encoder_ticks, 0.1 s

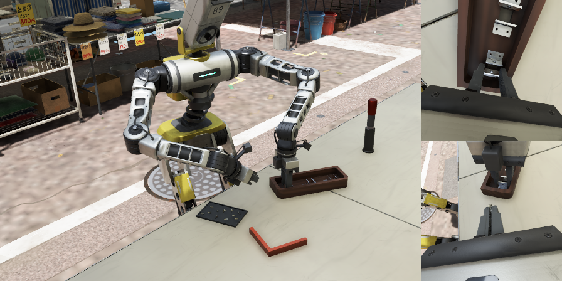R joints 67 33 -80 74 -57 64 -75, 481 -37 95, -19 76 -63, 98 21 -4, 2. L joints 84 22 -104 79 -93 73 132, 494 92 33, 0 0 -100, 96 -28 0, 29. Torso joints 372. Base. Camera 1668 -807 930, -80 41 -43, 48 87 -6
2814,2422,1142,2894,1395,2780,1193,2,3000,2295,859,2942,993,2873,3549,29,372,0,0,2048

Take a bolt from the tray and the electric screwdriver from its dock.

2807,2418,1152,2887,1399,2785,1152,4,3000,2294,859,2941,993,2872,3548,27,372,0,0,2048
